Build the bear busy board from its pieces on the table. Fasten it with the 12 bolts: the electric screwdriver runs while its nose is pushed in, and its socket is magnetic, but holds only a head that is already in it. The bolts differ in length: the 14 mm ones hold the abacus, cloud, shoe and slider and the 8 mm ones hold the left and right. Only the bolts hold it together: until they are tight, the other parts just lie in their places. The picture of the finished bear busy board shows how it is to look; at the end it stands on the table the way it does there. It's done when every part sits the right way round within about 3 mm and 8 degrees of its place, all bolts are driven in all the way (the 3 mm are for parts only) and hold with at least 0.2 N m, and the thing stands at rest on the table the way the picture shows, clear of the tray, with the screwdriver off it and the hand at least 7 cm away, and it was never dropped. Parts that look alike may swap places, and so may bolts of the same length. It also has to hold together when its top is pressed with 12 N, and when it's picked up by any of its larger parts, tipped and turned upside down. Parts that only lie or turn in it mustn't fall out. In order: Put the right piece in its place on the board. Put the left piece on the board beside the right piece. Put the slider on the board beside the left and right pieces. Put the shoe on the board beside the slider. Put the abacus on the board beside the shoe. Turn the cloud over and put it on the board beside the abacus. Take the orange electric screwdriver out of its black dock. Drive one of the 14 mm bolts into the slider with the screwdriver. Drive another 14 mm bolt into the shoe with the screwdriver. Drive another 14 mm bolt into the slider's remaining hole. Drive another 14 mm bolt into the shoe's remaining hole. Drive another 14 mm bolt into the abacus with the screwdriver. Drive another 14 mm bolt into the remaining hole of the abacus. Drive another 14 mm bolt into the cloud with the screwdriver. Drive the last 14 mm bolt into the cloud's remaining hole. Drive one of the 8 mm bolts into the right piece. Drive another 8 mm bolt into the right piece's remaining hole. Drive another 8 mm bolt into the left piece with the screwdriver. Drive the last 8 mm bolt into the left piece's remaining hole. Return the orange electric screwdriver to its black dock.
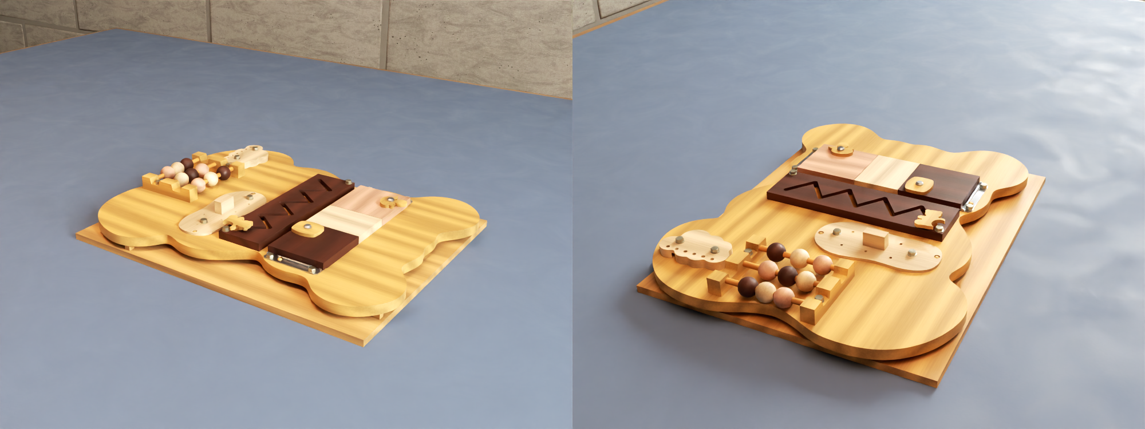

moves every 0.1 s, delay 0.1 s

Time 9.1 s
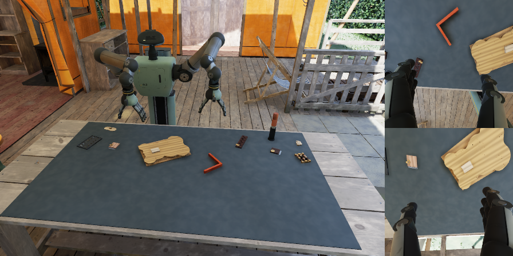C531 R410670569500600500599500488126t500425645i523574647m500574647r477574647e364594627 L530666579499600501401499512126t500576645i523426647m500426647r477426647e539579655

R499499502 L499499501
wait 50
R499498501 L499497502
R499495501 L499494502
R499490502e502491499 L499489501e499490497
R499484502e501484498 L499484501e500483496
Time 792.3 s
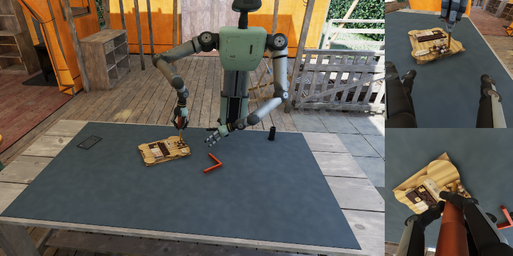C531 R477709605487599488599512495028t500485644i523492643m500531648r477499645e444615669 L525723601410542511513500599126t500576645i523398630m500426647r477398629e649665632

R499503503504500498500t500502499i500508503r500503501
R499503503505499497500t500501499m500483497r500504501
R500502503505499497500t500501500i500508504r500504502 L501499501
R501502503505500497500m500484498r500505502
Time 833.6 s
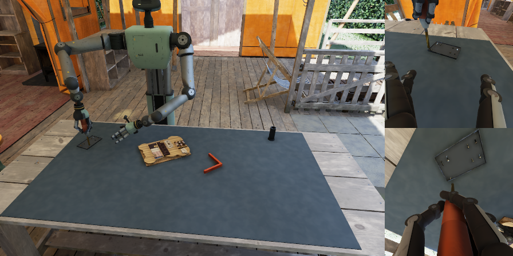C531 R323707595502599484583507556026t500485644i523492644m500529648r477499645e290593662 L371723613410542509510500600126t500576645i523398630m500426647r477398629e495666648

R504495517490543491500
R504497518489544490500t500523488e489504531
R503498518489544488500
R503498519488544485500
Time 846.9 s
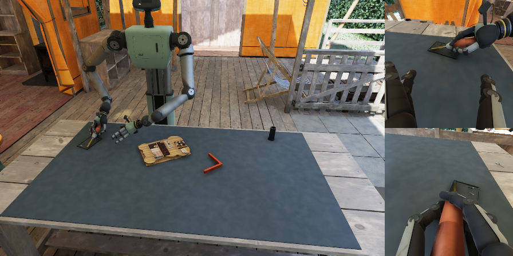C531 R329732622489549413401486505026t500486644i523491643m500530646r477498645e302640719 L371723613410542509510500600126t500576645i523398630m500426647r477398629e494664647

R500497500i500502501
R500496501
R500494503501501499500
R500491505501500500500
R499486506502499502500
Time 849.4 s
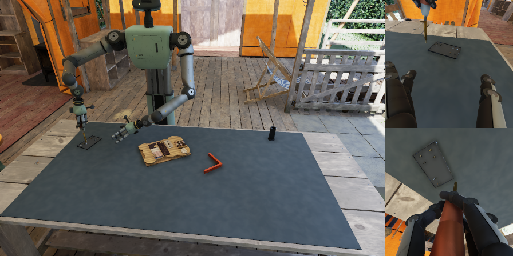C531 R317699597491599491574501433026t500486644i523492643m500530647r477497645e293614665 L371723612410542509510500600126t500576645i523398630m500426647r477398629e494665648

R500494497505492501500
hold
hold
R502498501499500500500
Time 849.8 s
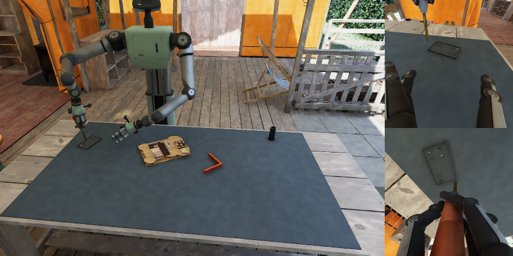C531 R317698595490599497581506441026t500486644i523492643m500530647r477497645e294611662 L371723612410542509510500600126t500576645i523398630m500426647r477398629e494665648

Rt500523487
hold
R501497501
hold
hold
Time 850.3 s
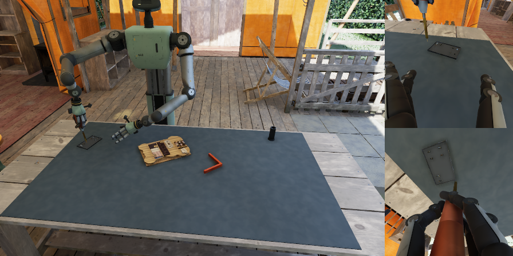C531 R317698595490599496581505441026t500486644i523492643m500530647r477497645e294611662 L371723612410542509510500600126t500576645i523398630m500426647r477398629e494665648

hold
hold
hold
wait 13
Rt500524487
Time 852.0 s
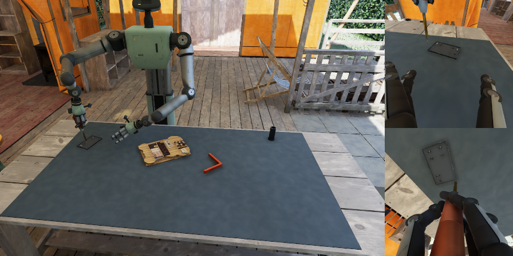C531 R317698595490599496581505441026t500486644i523492643m500530647r477497645e294611662 L371723612410542509510500600126t500576645i523398630m500426647r477398629e494665648

hold
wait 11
Rr500499499
B500504500
Rt500524486 B500510500
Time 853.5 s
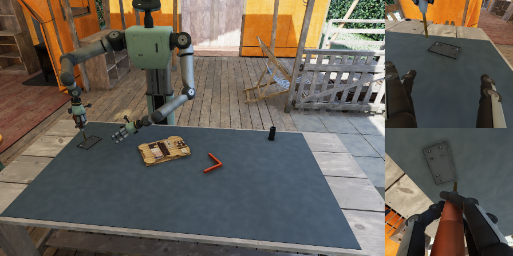C531 R317698595491599496581505441026t500486644i523492643m500530647r477497645e294611662 L372723612410542509510500600126t500576645i523398630m500426647r477398629e495665648

B500518500
Rr500499500 B500525500
B500532499
B500538499
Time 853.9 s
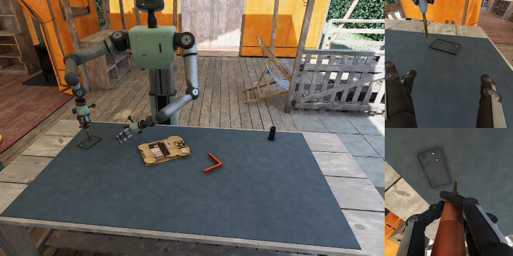C531 R328698594490599496581505441026t500486644i523492643m500530647r477498645e305611661 L382723611410542509510500600126t500576645i523398630m500426647r477398629e505665647

Rr500498499 B500544500
B500549500
B500555499
B500559499
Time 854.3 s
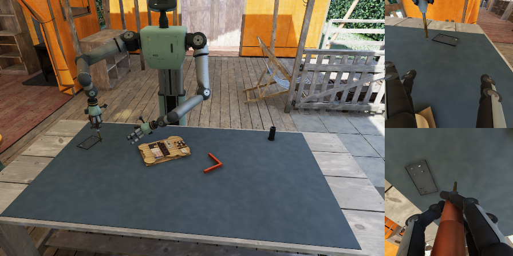C531 R349698593491599496580505441026t500486644i523492643m500530647r477498645e326611659 L403723610410542509510500600126t500576645i523398630m500426647r477398629e527665644

B500563500
B500566500
B500568499
B500570499
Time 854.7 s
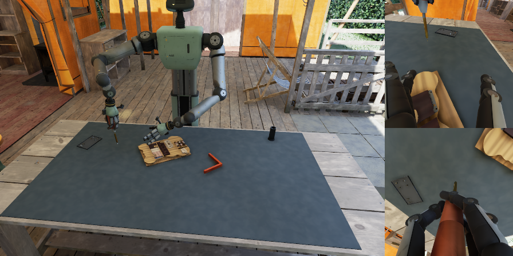C531 R378698590490599496580505441026t500486644i523492643m500530647r477498645e355611657 L432723607410542509510500599126t500576645i523398630m500426647r477398629e555665642

B500571499
B500571499
B499570500
B499568500
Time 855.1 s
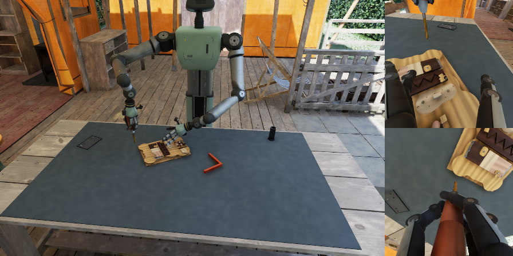C531 R409698587490599496580505441026t500486644i523492643m500530647r477498645e386611654 L463723604410542509510500599126t500576645i523398630m500426647r477398629e586665638

B500566499
B500563499
B500559500
B500555500
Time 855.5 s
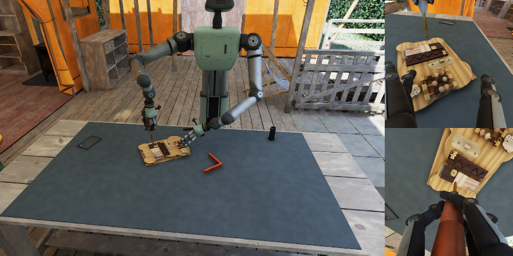C531 R437698585490599496580505440026t500486644i523492643m500530647r477498645e414611652 L491723601410542509510500599126t500576645i523398630m500426647r477398629e614665636

B500551499
B500545499
B500539500
B500533500
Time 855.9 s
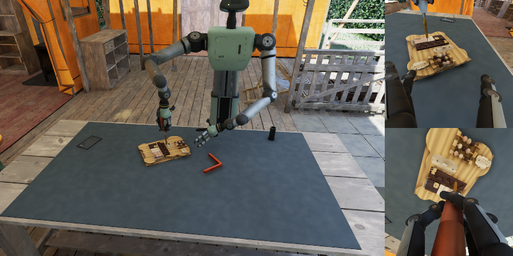C531 R457698583490599496580506440026t500486644i523492643m500530647r477498645e434611650 L512723599410542509511500599126t500576645i523398630m500426647r477398629e634665633

B500526500
B500518500
B500511500
B500505499
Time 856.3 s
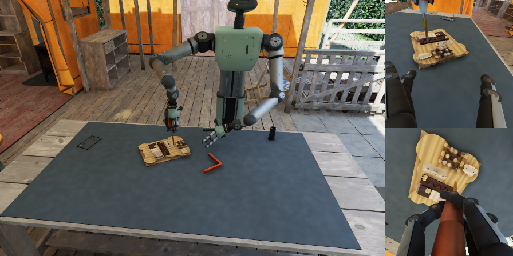C531 R466698582490599496580506440026t500486644i523492643m500530647r477498645e443611649 L520723599410542509511500599126t500576645i523398630m500426647r477398629e643665633

hold
hold
hold
hold
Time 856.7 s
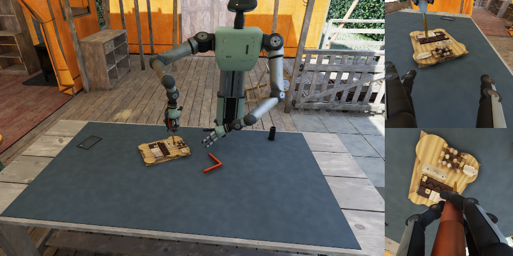C531 R465698582491599496580505440026t500486644i523492643m500530647r477498645e443611649 L520723599410542510511500599126t500576645i523398630m500426647r477398629e643665632

hold
hold
hold
hold
hold
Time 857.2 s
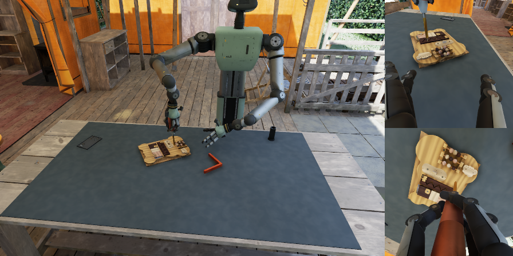C531 R466698582490599496580505440026t500486644i523492643m500530647r477498645e443611649 L520723599410542510511500599126t500576645i523398630m500426647r477398629e643665632

hold
hold
hold
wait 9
Ri500500501r500499500
